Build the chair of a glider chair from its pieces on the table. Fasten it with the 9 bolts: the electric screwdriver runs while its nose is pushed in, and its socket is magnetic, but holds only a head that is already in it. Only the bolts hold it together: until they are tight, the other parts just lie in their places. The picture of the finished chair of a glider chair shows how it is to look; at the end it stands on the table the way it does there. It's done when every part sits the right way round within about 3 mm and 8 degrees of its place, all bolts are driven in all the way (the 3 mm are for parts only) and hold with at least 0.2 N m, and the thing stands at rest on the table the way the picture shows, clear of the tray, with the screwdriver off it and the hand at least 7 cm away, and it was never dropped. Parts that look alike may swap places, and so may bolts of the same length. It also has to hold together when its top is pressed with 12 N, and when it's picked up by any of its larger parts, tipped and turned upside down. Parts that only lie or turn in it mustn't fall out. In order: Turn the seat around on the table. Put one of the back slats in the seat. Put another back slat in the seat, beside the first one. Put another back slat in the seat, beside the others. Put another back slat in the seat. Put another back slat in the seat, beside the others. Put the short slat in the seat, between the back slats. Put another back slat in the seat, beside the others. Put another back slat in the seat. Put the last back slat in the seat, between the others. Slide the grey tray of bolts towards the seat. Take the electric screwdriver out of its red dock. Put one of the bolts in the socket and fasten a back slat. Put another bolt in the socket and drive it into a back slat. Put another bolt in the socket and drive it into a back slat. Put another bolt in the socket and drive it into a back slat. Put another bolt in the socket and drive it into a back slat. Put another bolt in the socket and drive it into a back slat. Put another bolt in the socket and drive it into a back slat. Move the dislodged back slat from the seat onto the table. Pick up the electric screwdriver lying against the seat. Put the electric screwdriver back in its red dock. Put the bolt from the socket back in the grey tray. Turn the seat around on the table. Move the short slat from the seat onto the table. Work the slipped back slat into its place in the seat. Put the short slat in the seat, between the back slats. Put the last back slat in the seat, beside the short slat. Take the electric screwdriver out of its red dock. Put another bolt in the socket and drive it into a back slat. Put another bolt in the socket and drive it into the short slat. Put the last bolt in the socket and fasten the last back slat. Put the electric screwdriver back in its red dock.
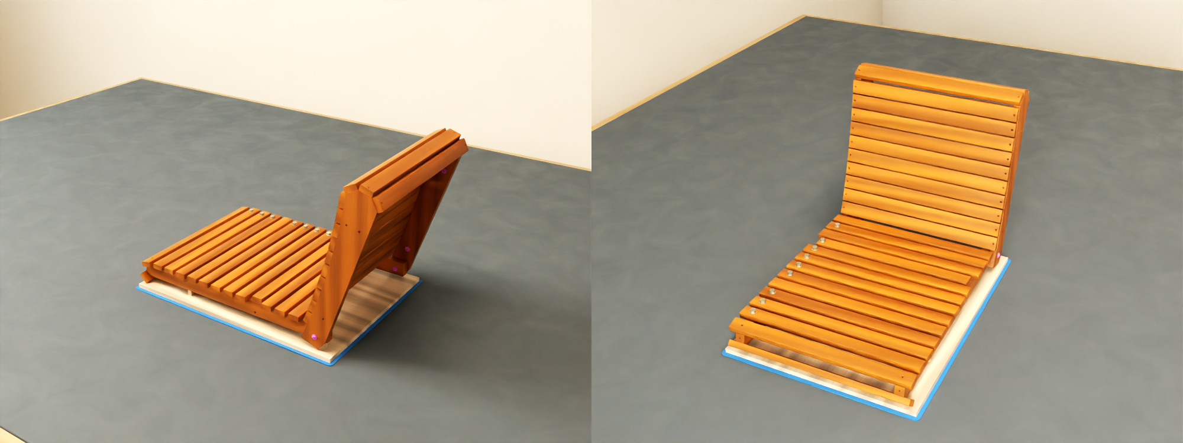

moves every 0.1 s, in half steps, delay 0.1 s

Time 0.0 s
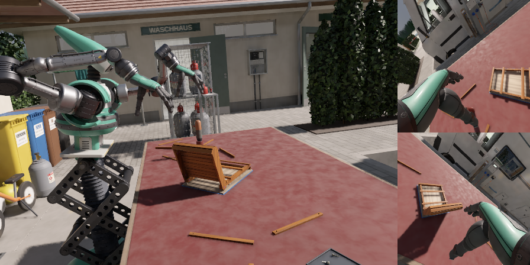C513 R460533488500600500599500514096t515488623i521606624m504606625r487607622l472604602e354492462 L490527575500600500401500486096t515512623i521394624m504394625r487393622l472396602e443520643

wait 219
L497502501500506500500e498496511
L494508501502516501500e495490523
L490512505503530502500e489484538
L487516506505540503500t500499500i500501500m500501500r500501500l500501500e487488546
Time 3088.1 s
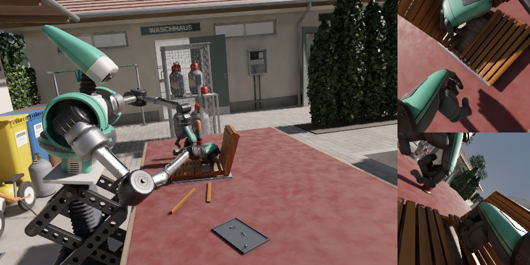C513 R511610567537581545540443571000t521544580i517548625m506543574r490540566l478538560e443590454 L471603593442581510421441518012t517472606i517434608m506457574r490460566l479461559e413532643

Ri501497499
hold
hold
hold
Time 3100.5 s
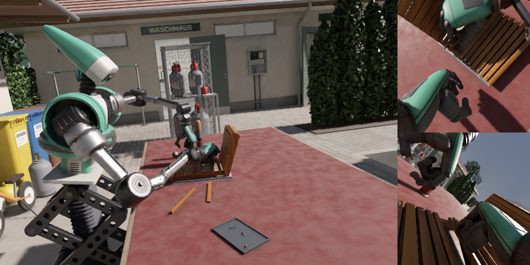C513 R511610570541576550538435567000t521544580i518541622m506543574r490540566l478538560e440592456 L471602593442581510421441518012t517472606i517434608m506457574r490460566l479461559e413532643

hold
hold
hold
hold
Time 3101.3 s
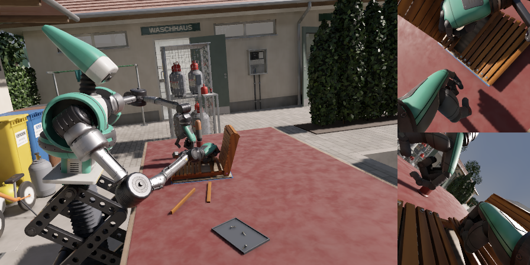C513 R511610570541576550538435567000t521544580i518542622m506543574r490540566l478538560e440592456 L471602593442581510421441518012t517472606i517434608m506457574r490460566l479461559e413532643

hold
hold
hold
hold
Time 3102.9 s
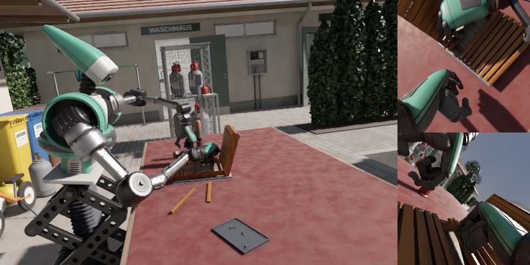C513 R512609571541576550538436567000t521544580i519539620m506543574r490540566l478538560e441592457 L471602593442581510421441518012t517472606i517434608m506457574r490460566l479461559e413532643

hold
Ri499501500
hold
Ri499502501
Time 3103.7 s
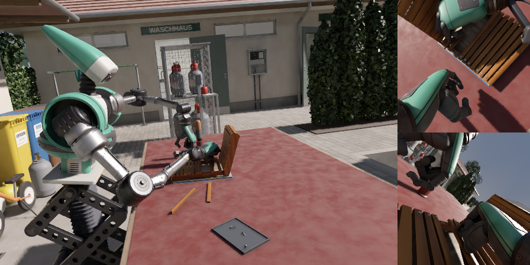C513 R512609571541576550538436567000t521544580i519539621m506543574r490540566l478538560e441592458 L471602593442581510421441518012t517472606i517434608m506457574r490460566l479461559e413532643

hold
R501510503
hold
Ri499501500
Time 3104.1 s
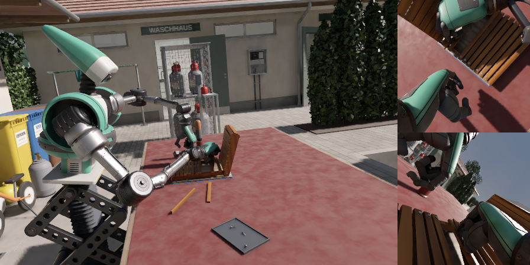C513 R512609571541576550538436567000t521544580i519541621m506543574r490540566l478538560e441592458 L471602593442581510421441518012t517472606i517434608m506457574r490460566l479461559e413532643

hold
Ri499500500
hold
Ri499499500
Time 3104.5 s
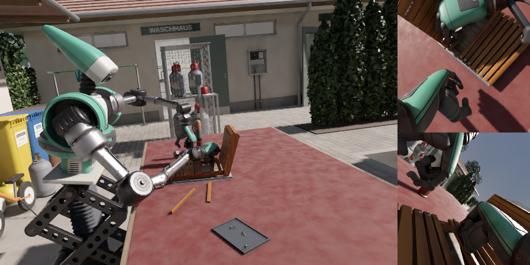C513 R512609571541576550538436567000t521544580i518541621m506543574r490540566l478538560e441592458 L471602593442581510421441518012t517472606i517434608m506457574r490460566l479461559e413532643

Ri500499500
Ri500498499
hold
hold
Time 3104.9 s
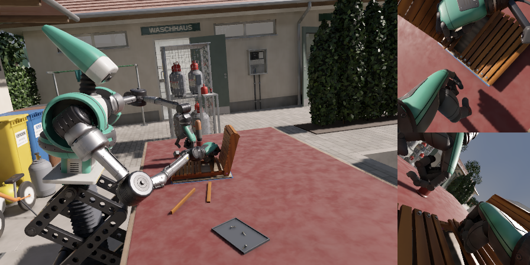C513 R512609571541576550538436567000t521544580i518541621m506543574r490540566l478538560e441592458 L471602593442581510421441518012t517472606i517434608m506457574r490460566l479461559e413532643

hold
hold
hold
hold
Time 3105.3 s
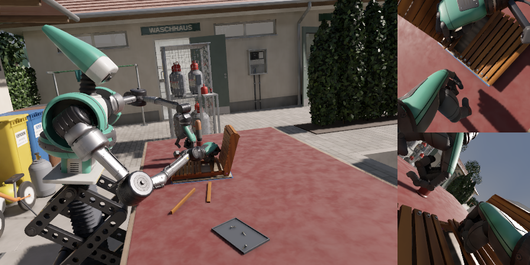C513 R512609572541576550538436567000t521544580i519541621m506543574r490540566l478538560e441592458 L471602593442581510421441518012t517472606i517434608m506457574r490460566l479461559e413532643

hold
hold
Ri500498499
hold
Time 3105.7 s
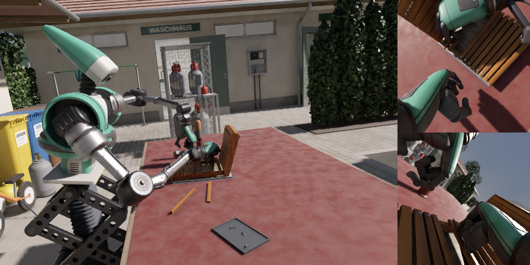C513 R512609572541576550538436567000t521544580i519541621m506543574r490540566l478538560e441592458 L471602593442581510421441518012t517472606i517434608m506457574r490460566l479461559e413532643

hold
Ri500497499
hold
hold
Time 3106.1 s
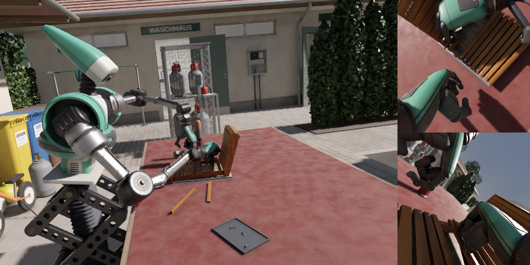C513 R512609572541576550538436567000t521544580i519541621m506543574r490540566l478538560e441592458 L471602593442581510421441518012t517472606i517434608m506457574r490460566l479461559e413532643

hold
Ri500498499
Ri500499499
hold
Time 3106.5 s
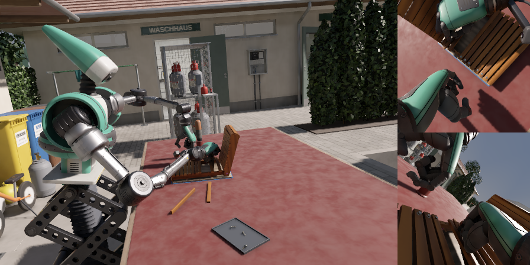C513 R512609572541576550538436567000t521544580i519540622m506543574r490540566l478538560e441592458 L471602593442581510421441518012t517472606i517434608m506457574r490460566l479461559e413532643

Ri499500500
hold
hold
hold
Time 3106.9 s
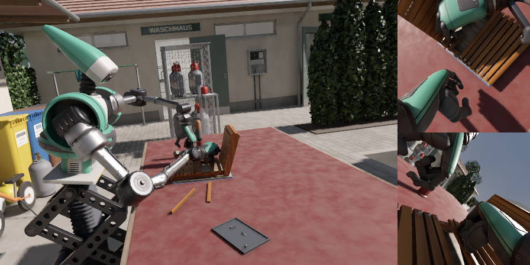C513 R512609572541576550538436567000t521544580i518541622m506543574r490540566l478538560e441592458 L471602593442581510421441518012t517472606i517434608m506457574r490460566l479461559e413532643

hold
Ri499500500
Ri499501500
hold
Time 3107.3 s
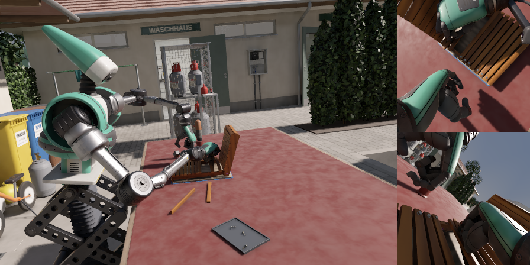C513 R512609572541576550538436567000t521544580i518541622m506543574r490540566l478538560e441592458 L471602593442581510421441518012t517472606i517434608m506457574r490460566l479461559e413532643

Ri499502500
hold
hold
hold
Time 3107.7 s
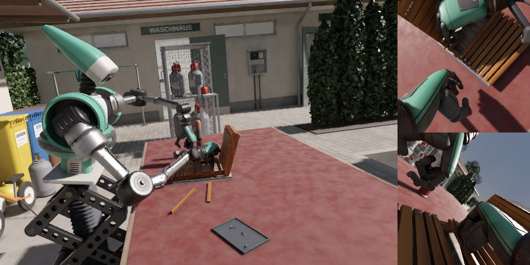C513 R512609572541576550538436567000t521544580i518542622m506543574r490540566l478538560e441592458 L471602593442581510421441518012t517472606i517434608m506457574r490460566l479461559e413532643

hold
hold
Ri499500500
hold
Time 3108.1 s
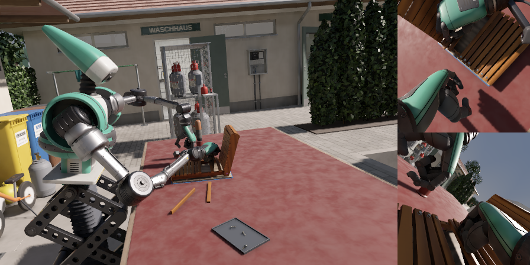C513 R512609572541576550538436567000t521544580i518543622m506543574r490540566l478538560e441592458 L471602593442581510421441518012t517472606i517434608m506457574r490460566l479461559e413532643

Ri499499500
Ri500498500
Ri500497499
Ri500496498
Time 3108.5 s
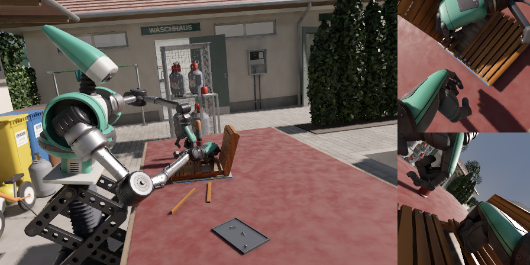C513 R512609572541576550538436567000t521544580i518542622m506543574r490540566l478538560e441592458 L471602593442581510421441518012t517472606i517434608m506457574r490460566l479461559e413532643

hold
hold
hold
hold
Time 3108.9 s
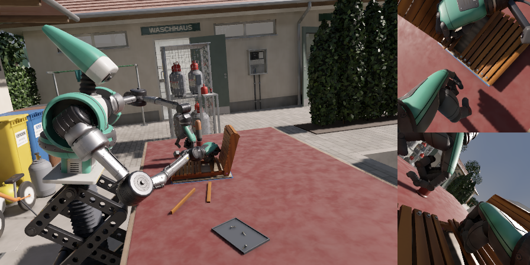C513 R512609572541576550538435567000t521544580i518541622m506543574r490540566l478538560e441592458 L471603593442581510421441518012t517472606i517434608m506457574r490460566l479461559e413532643

hold
hold
hold
hold
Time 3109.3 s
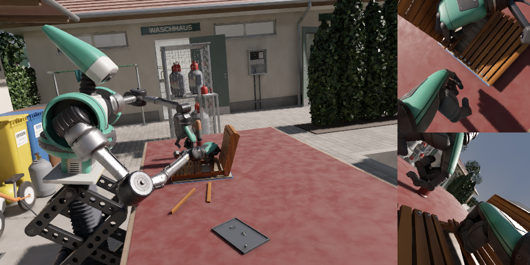C513 R512609572541576550538435567000t521544580i518541622m506543574r490540566l478538560e441592458 L471603593442581510421441518012t517472606i517434608m506457574r490460566l479461559e413532643

hold
hold
hold
hold
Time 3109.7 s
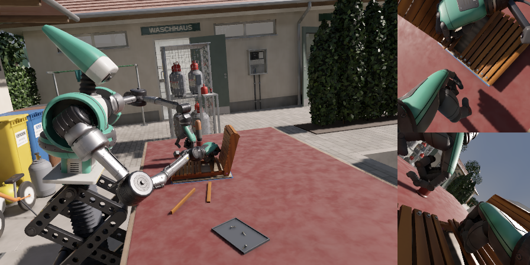C513 R512609572541576550538435567000t521544580i518541622m506543574r490540566l478538560e441592458 L471602593442581510421441518012t517472606i517434608m506457574r490460566l479461559e413532643

hold
Ri501496498
hold
hold
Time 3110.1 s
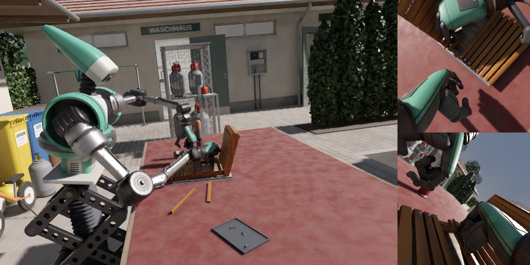C513 R512609572541576550538435567000t521544580i518541622m506543574r490540566l478538560e441592458 L471602593442581510421441518012t517472606i517434608m506457574r490460566l479461559e413532643

hold
R499508502i500496498
R499502502
R499496502
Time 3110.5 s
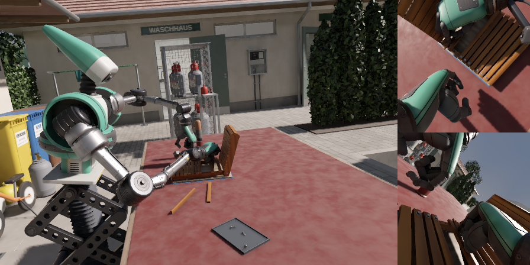C513 R512609572541576550538436567000t521544580i519541622m506543574r490540566l478538560e441592458 L471603593442581510421441518012t517472606i517434608m506457574r490460566l479461559e413532643

R500492500
R497488498501506503500
R495488492502518511500i499505503
R493492488505528518500i498508504
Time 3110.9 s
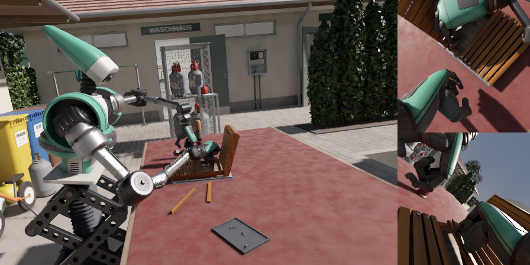C513 R512608572541577549539436566000t521544580i519538620m506543574r490540566l478538560e441592458 L471603593442581510421441518012t517472606i517434608m506457574r490460566l479461559e413532643

R494496487507534519500i499508503
R495500485507536519500e439534546
R497506483506536520500e456522534
R497506486503528517500e479510517
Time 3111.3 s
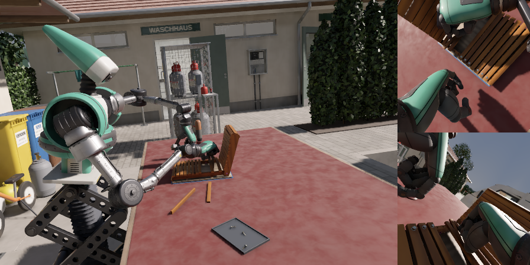C513 R511607569541580544560440553000t521544580i518546624m506543574r490540566l478538560e429600466 L471603593442581510421441518012t517472606i517434608m506457574r490460566l479461559e413532643

R497508493502516508500e494502506
R500504500
R500504500
hold
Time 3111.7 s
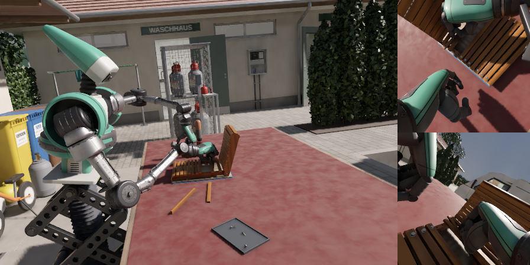C513 R510609567540582541570444544000t521544580i518545624m506543574r490540566l478538560e427601468 L471602593442581510421441518012t517472606i517434608m506457574r490460566l479461559e413532643

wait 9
R500500500
R500502500
R500504500
R499504502
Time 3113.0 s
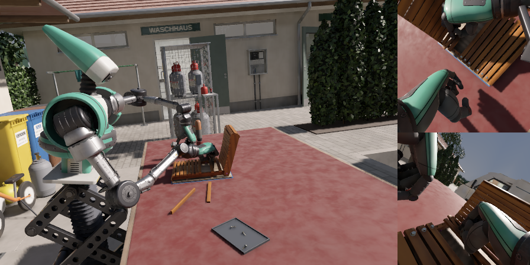C513 R510609567540582540570444544000t521544580i518545624m506543574r490540566l478538560e426601468 L471603593442581510421441518012t517472606i517434608m506457574r490460566l479461559e413532643

R497504501
hold
R498502499
R500504500i499502501
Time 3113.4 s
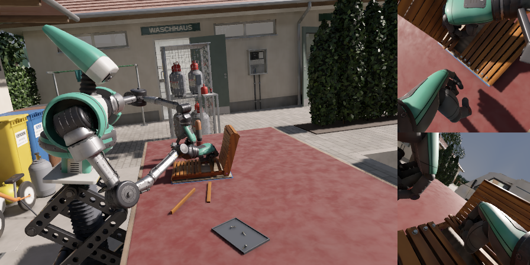C513 R510610567540582540570444544000t521544580i518545624m506543574r490540566l478538560e426601468 L471603593442581510421441518012t517472606i517434608m506457574r490460566l479461559e413532643

hold
R500504500i499503501
R500500500i499503501
hold
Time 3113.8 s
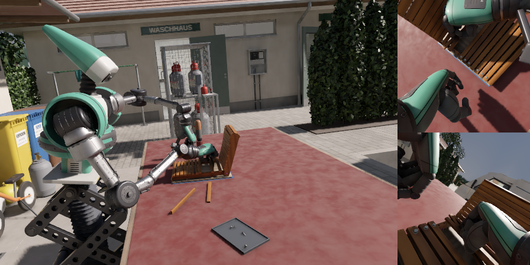C513 R510611567540582541570444544000t521544580i517547624m506543574r490540566l478538560e426601468 L471603593442581510421441518012t517472606i517434608m506457574r490460566l479461559e413532643

hold
hold
hold
hold
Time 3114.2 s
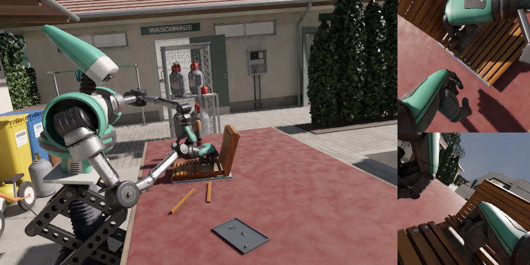C513 R510610567540582540570444544000t521544580i517549625m506543574r490540566l478538560e426601468 L471603593442581510421441518012t517472606i517434608m506457574r490460566l479461559e413532643

hold
R501500498
hold
hold
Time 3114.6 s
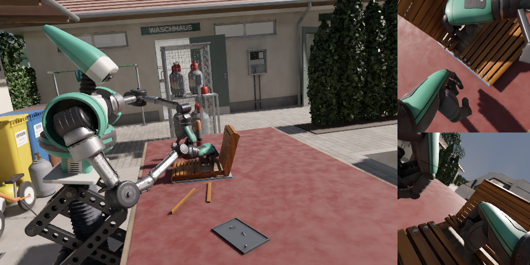C513 R510610567540582540570444544000t521544580i517549625m506543574r490540566l478538560e426601468 L471603593442581510421441518012t517472606i517434608m506457574r490460566l479461559e413532643

hold
hold
Ri500499500
hold
